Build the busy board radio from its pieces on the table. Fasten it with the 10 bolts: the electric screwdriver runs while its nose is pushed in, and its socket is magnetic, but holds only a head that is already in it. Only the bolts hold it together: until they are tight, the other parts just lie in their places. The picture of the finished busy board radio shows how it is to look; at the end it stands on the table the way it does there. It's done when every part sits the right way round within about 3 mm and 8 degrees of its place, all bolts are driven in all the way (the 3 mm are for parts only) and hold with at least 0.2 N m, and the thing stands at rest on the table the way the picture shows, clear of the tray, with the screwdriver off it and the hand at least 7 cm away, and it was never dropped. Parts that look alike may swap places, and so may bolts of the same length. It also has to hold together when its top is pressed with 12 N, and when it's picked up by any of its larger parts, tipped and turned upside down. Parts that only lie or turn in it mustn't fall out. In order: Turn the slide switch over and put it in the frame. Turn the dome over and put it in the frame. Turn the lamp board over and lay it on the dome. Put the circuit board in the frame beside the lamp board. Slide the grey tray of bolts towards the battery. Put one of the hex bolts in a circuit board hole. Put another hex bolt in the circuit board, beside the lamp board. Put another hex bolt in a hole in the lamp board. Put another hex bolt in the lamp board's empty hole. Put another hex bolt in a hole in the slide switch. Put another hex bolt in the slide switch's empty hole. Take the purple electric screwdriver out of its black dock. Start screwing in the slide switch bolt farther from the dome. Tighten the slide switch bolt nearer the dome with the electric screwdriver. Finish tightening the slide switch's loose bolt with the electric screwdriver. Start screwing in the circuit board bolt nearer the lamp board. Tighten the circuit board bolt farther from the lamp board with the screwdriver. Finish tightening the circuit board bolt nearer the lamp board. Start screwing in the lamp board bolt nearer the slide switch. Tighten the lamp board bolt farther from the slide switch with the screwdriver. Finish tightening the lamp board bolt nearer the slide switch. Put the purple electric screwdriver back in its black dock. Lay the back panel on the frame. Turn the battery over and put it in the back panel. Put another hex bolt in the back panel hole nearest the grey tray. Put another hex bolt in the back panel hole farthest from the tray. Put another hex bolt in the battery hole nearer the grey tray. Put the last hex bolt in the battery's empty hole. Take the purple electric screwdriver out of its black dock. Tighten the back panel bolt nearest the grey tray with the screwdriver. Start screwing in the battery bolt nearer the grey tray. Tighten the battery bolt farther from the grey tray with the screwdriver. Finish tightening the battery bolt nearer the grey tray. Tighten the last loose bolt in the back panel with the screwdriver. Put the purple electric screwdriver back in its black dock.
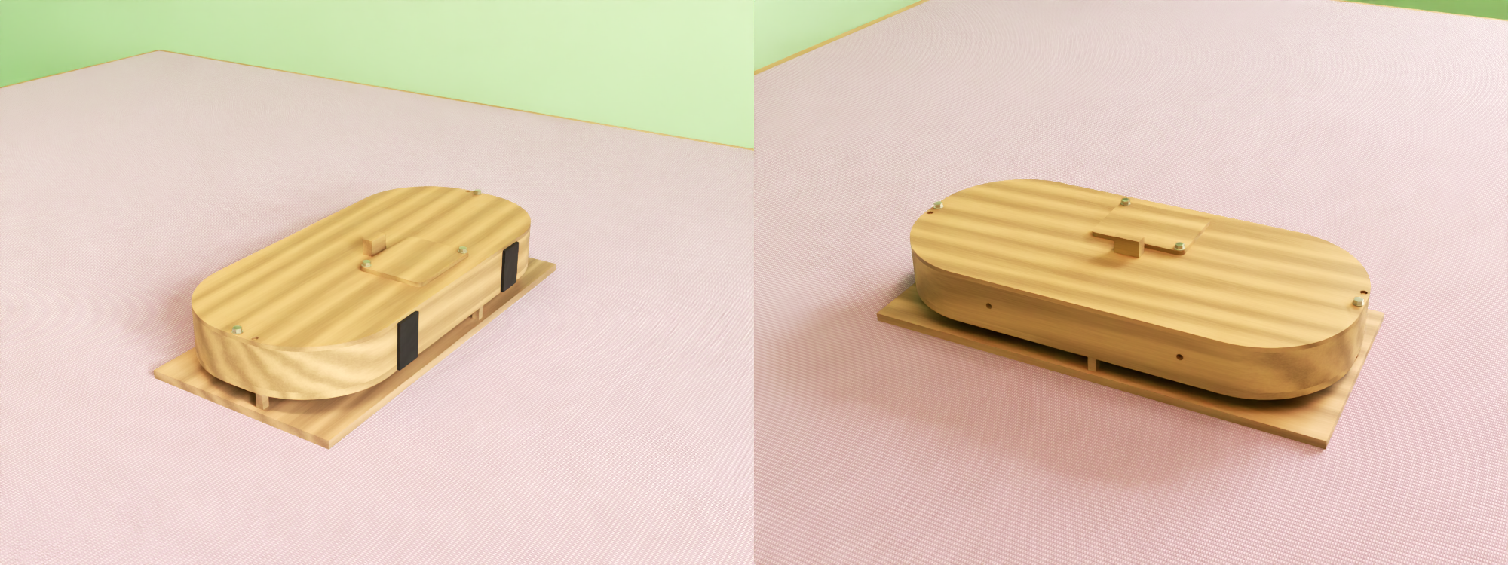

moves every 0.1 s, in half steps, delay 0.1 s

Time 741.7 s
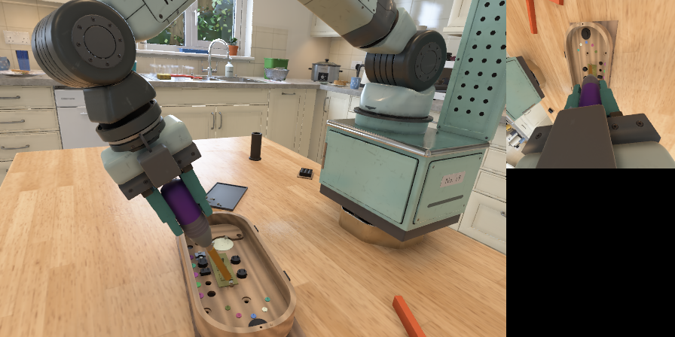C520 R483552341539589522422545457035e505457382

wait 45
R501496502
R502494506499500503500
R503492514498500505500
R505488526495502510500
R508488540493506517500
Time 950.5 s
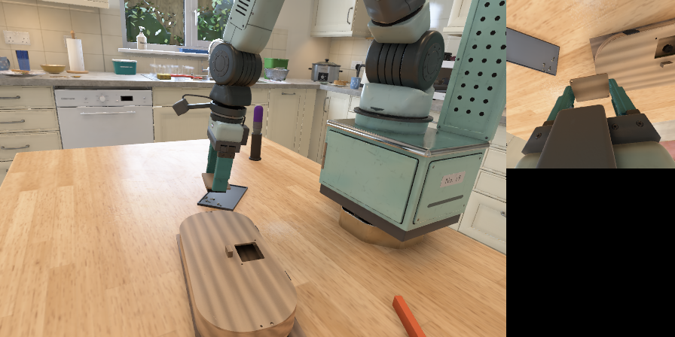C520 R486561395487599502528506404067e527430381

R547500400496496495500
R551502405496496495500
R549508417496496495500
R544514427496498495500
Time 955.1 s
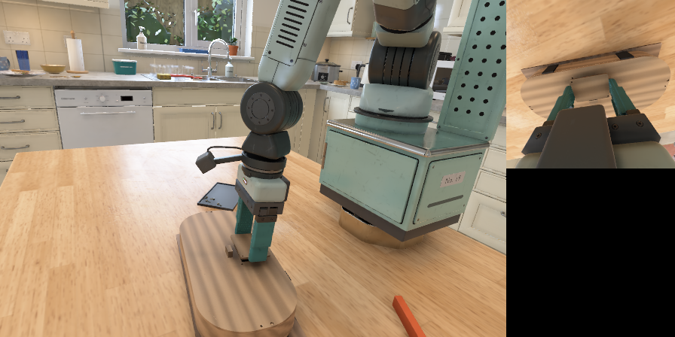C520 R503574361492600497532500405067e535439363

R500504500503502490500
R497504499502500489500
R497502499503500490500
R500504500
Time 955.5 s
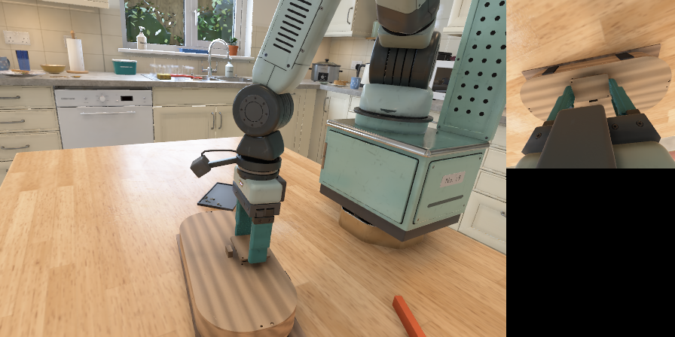C520 R503575361498600498532499405067e537441359

R500504500501500497500
R500506500
hold
R500504500
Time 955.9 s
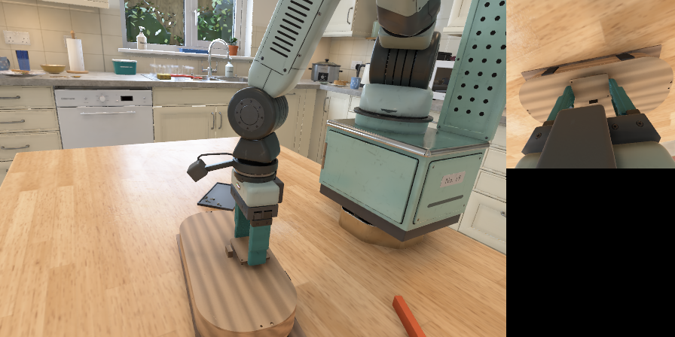C520 R503576361500600499531499405067e537443357

R500504500
R500506500
hold
hold
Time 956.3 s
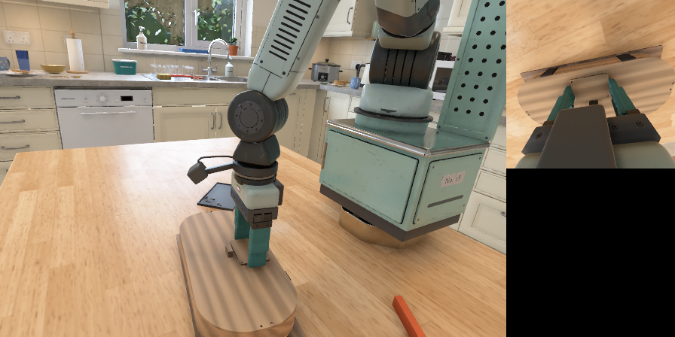C520 R503577361500600499531499405067e536444357

hold
R500502500
hold
hold
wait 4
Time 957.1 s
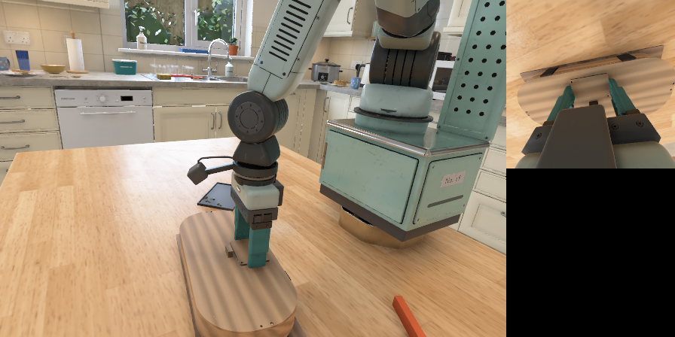C520 R503577361500600499531500405067e536444357

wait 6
R500502500500500500514
R500500500500500500505
hold
R500500500500500500496
hold
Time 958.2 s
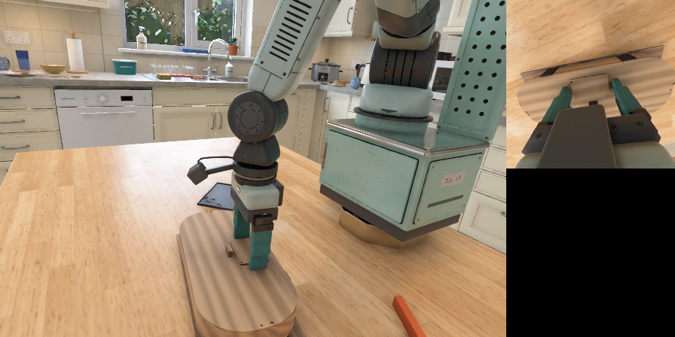C520 R503577361500600500531500405073e536444357

hold
R500500500498500501496
hold
hold
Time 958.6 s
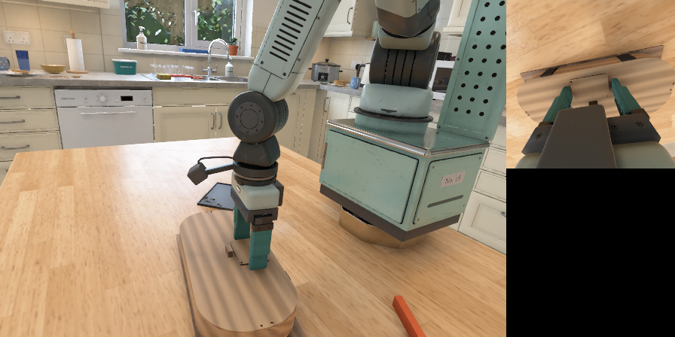C520 R503577361500600499531499405077e536444357

hold
hold
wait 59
R500494500
R500488500
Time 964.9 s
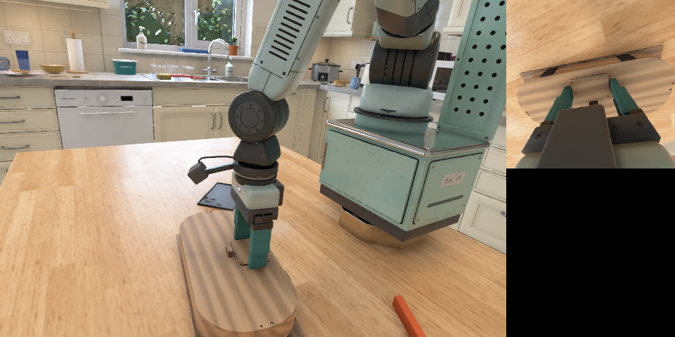C520 R503577361500600499531499405073e536443358

R499476504
R498466511502498499460
R492460526503496497460
R486462543505492496460
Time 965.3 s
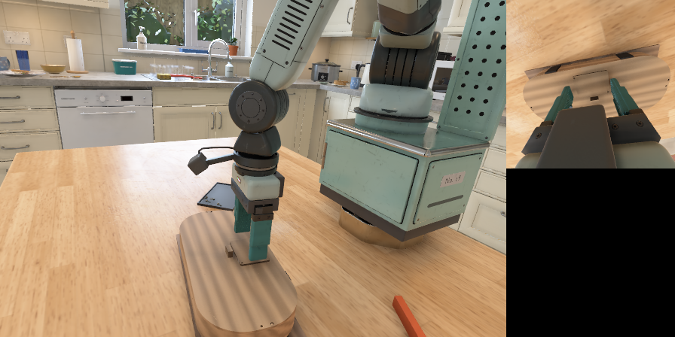C520 R503572362500600499532499405073e539440358

R479470565507488495460
R472480582506484494460
R468492596506482494467
R470498606504480494500
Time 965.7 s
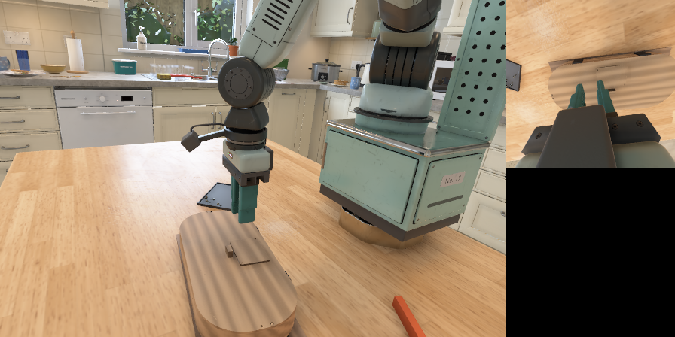C520 R499566374503600503539502408018e537437363

R470502606502480495500
R466504608499480498500
R465512604496480501500
R465520604494480502500
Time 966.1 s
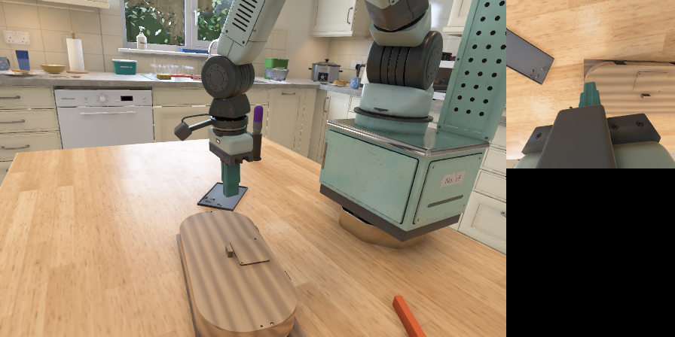C520 R492566396506600505552502415000e525436375

R464528596495480504500
R466534591496482506500
R473540573494484506500
R481544554495488504500
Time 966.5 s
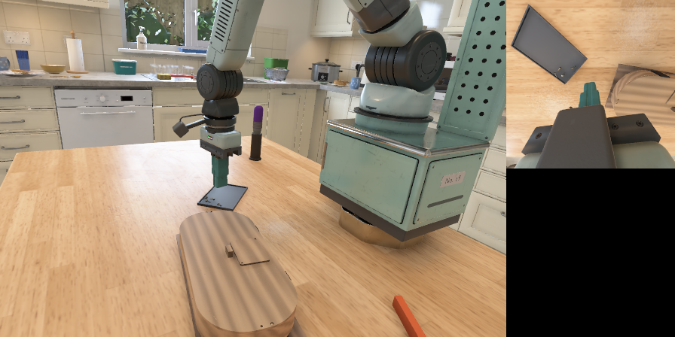C520 R485573418502600502565500424000e509440400

R489544534497494503500
R495544517499496503500
R498538507
R498534501
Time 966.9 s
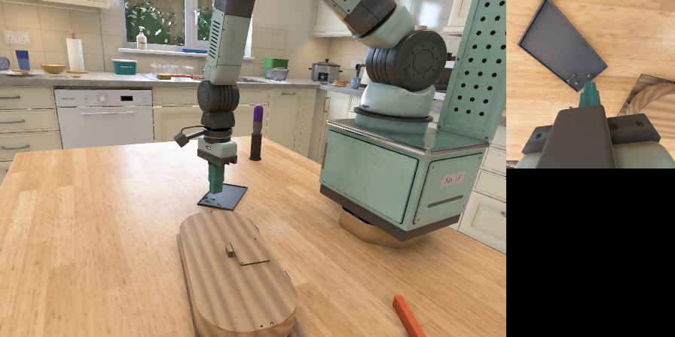C520 R483581425500600500568500427000e503445409

R499524498
R502516499
R500508500
R500504500
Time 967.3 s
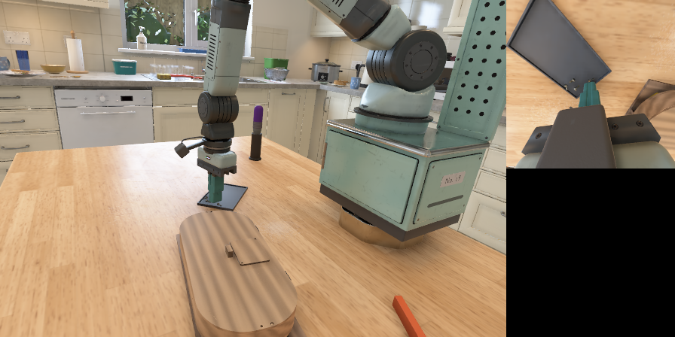C520 R482586425500600500569500427000e500449412

hold
hold
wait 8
R501502502
R501506502
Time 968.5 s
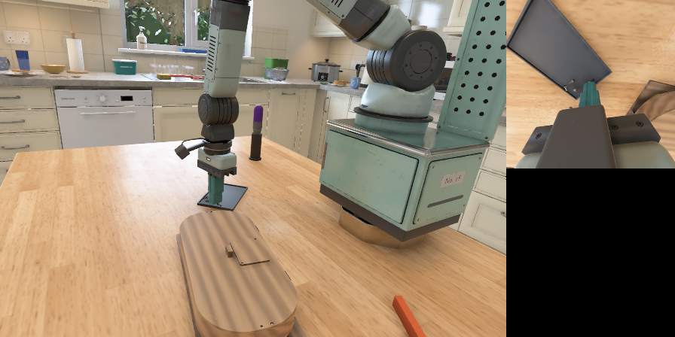C520 R482587425500600500569500427000e500449413

R501508502
hold
R498500501
hold
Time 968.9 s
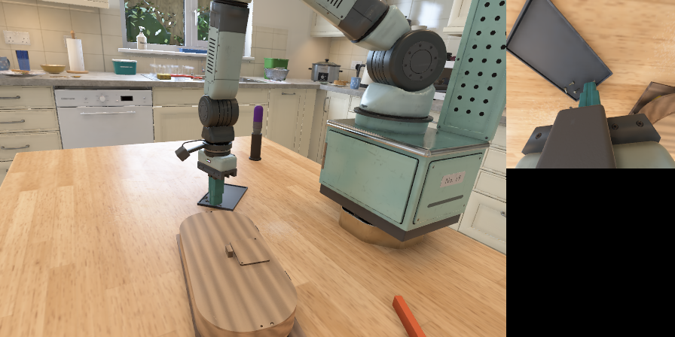C520 R483588425500600500569500427000e500450414

R500500500
R503502503
R506502506
R509500507
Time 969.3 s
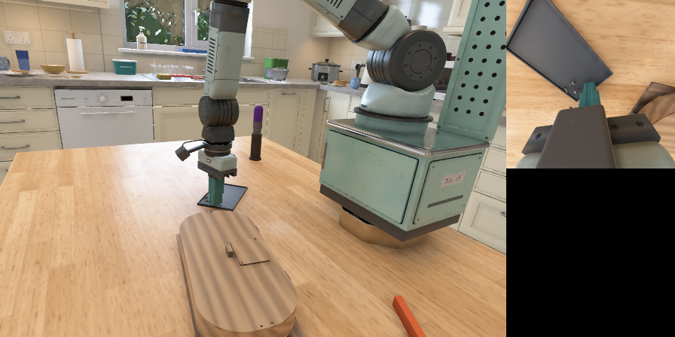C520 R483588425500600500569500427000e500450414

R510500509
R510502511
R512502511
R512500511
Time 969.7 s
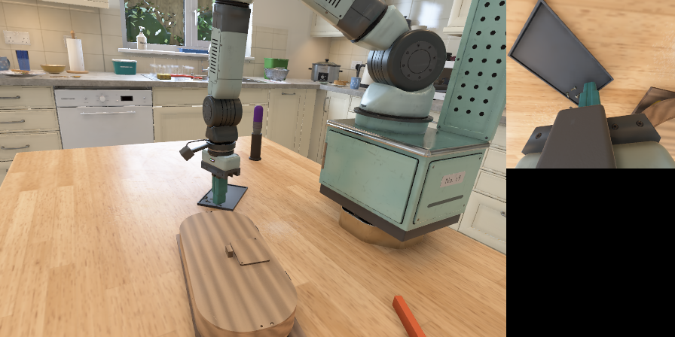C520 R485588427500600500569500427000e500450418

R512500511
R511500513
R510502511
R509502507
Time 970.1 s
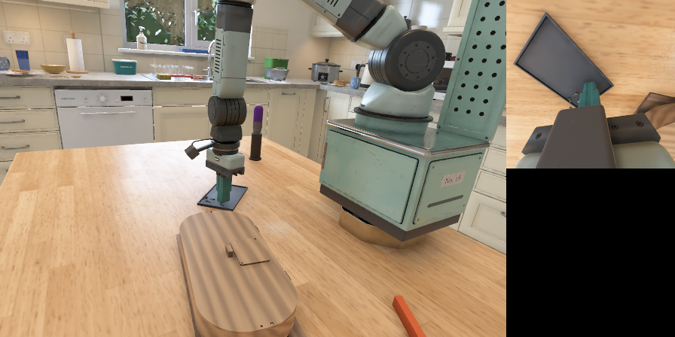C520 R487588430500600500569500427000e500449423

R506502504
hold
hold
hold
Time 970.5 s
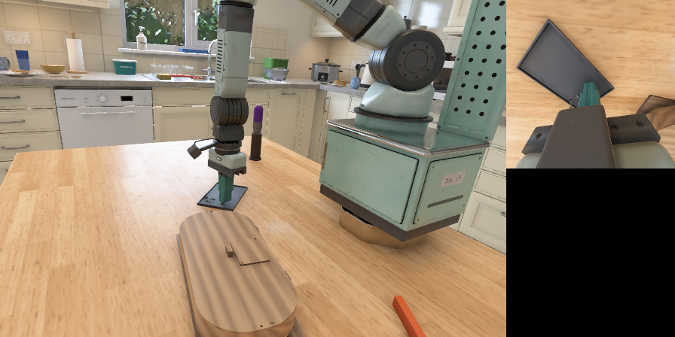C520 R488588431500600500568500427000e500449425

hold
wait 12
R502496499
R502486499
R503476501500504500500
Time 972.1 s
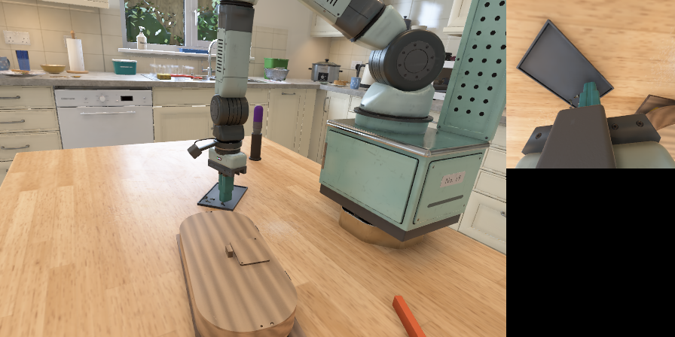C520 R488588430500600500569500427000e500449425

R503468501500510500540
R507466502500522500540
R510468505502536499540
R516478509501552497540e513484464
